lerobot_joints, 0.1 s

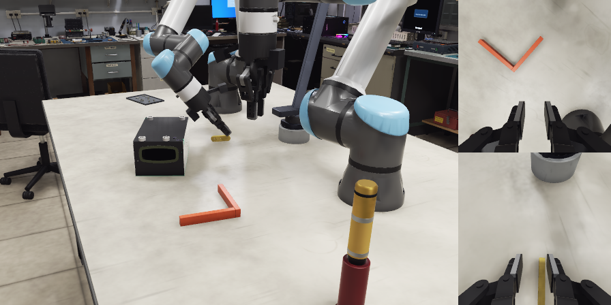R joints 26 10 131 107 66 32, 211 -87 43, -63 13 -76, 21 98 -1, 31. L joints -12 -35 130 96 90 -66, 331 340 232, 0 0 -100, -82 -58 0, 25. Camera 755 1112 471, -40 -84 -36, -91 42 1
{"right_j1.pos": 26.4, "right_j2.pos": 9.5, "right_j3.pos": 130.7, "right_j4.pos": 107.0, "right_j5.pos": 66.4, "right_j6.pos": 31.5, "right_grip.pos": 36, "left_j1.pos": -11.8, "left_j2.pos": -34.5, "left_j3.pos": 130.5, "left_j4.pos": 95.9, "left_j5.pos": 89.9, "left_j6.pos": -66.4, "left_grip.pos": 29}

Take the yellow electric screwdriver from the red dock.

{"right_j1.pos": 26.4, "right_j2.pos": 9.4, "right_j3.pos": 130.7, "right_j4.pos": 106.8, "right_j5.pos": 66.4, "right_j6.pos": 31.5, "right_grip.pos": 36, "left_j1.pos": -12.3, "left_j2.pos": -34.7, "left_j3.pos": 130.5, "left_j4.pos": 95.8, "left_j5.pos": 89.9, "left_j6.pos": -66.9, "left_grip.pos": 29}
